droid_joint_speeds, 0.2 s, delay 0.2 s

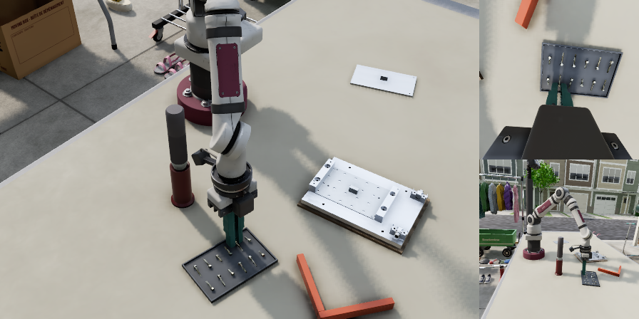R joints 44 47 99 -7 37 -43, 314 -295 16, 5 -1 -100, -22 -97 0, 6. Camera 716 -785 821, -45 57 -69, 77 63 1

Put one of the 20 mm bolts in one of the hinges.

[-0.15, -0.35, 0.03, -0.34, 0.32, 0.13, 1.00]
